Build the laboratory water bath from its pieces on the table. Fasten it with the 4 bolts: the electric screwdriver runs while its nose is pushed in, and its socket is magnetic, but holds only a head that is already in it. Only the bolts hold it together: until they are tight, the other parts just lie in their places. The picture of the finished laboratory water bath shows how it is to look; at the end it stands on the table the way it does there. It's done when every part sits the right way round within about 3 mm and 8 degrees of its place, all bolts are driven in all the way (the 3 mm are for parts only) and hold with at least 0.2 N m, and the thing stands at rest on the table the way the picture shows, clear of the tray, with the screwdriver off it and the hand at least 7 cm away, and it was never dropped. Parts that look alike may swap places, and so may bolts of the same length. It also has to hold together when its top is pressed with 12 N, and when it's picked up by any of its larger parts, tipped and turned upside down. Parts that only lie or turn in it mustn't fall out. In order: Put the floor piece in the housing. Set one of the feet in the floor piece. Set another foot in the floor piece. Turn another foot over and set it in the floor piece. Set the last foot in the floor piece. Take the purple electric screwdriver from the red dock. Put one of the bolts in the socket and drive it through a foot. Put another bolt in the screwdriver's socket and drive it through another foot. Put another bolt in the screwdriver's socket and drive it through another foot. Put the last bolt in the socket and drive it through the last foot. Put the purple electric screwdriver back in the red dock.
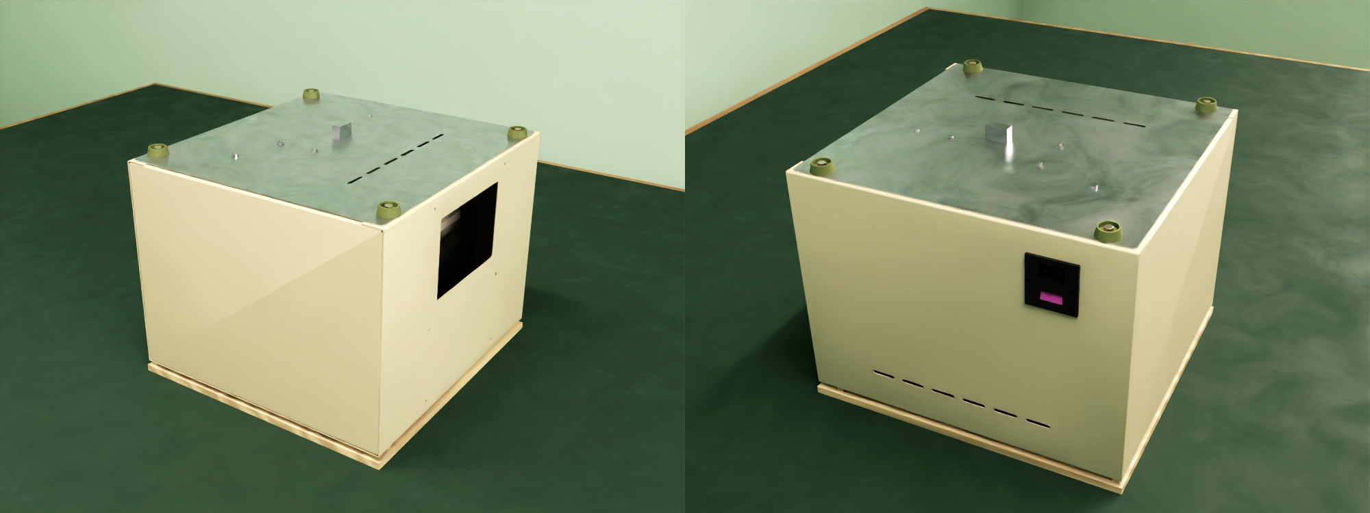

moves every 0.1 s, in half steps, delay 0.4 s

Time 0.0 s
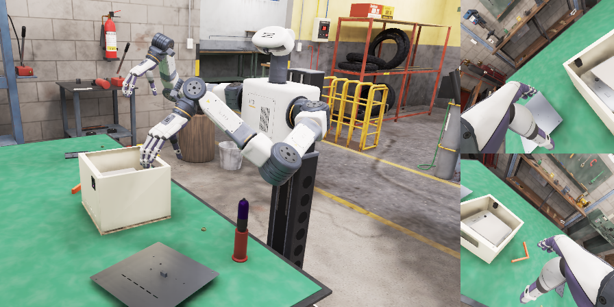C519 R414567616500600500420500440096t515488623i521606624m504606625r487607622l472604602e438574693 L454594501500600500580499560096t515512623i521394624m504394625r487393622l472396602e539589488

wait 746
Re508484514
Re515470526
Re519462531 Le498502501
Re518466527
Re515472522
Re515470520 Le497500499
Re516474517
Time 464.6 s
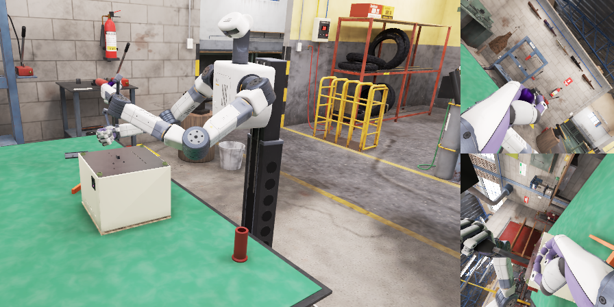C519 R385608616573470438437508423000t518540605i519552608m507543568r490541561l479540555e428621719 L389563633524491597597511477000t535437603i520463569m506464569r491468565l478470562e475599558

R499494498
R499494498 Lr498489486
hold
hold
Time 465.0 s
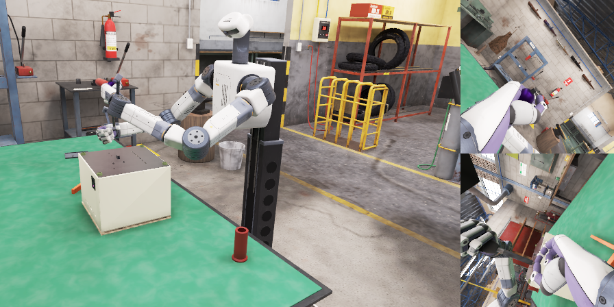C519 R386606617573470438437508423000t518540605i519552608m507543568r490541561l479540555e427620720 L389563633524491597597511477000t535437603i520463569m506464569r491468565l478470562e475599558

hold
hold
hold
hold
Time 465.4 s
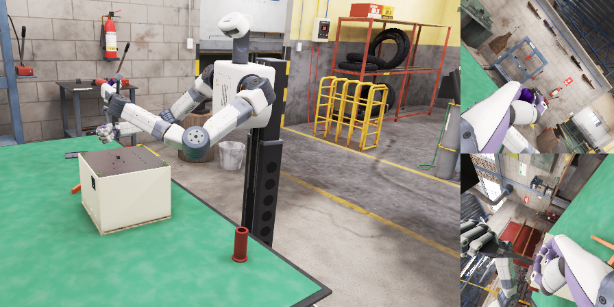C519 R385605616573470438437508423000t518540605i519552608m507543568r490541561l479540555e427620720 L389563633525492597597511476000t535437603i520463569m506464569r491468565l478470562e475598558

R502498499
R502500499 Lr499489487
R502504499
R502508499
R502510499
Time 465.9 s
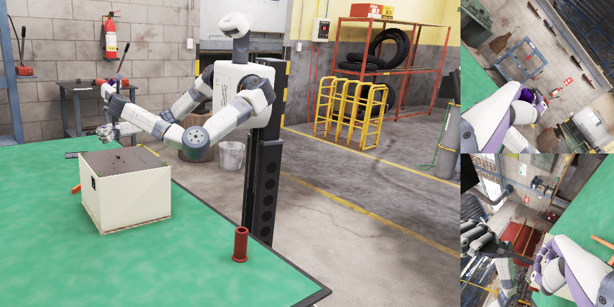C519 R385605616573470438437508423000t518540605i519552608m507543568r490541561l479540555e427620720 L389563633525492597597511476000t535437603i520463569m506464569r491468565l478470562e475598558

R502512499
R502510499
R502508499
Ll500489483
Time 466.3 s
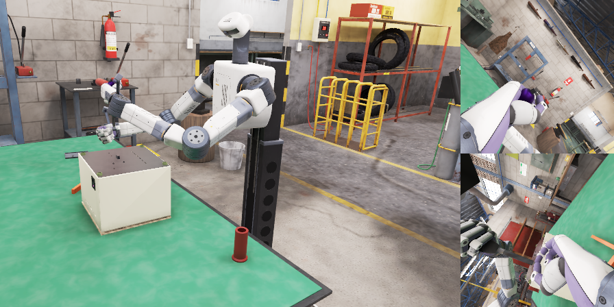C519 R386606616573470438437507423000t518540605i519552608m507543568r490541561l479540555e428621720 L389563633524492597597511476000t535437603i520463569m506464569r491468565l478470562e475599558

hold
hold
Lr500489487
hold
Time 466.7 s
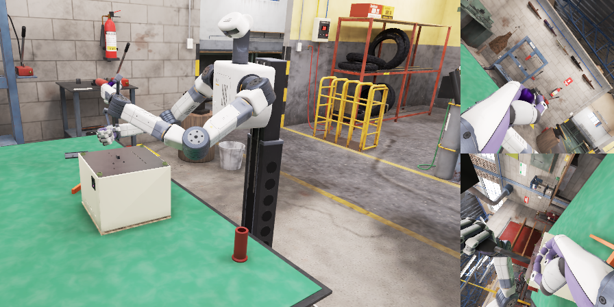C519 R386608616573470438437508423000t518540605i519552608m507543568r490541561l479540555e428621719 L389563633524491597597511477000t535437603i520463569m506464569r491468565l478470562e475599558

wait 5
Lr499489486
Ll499490484
Lm499491488
hold
hold
hold
Rt500502500 Lr498489487
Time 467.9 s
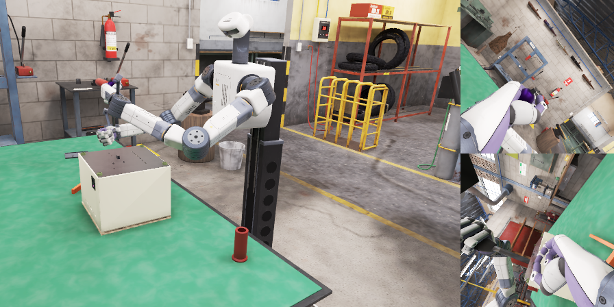C519 R386608616573470438437508423000t518540605i519552608m507543568r490541561l479540555e428621719 L389563633524491597597511477000t535437603i520463569m505464569r491468565l478470562e475599558

hold
hold
Lm500491488
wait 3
Lr499489487
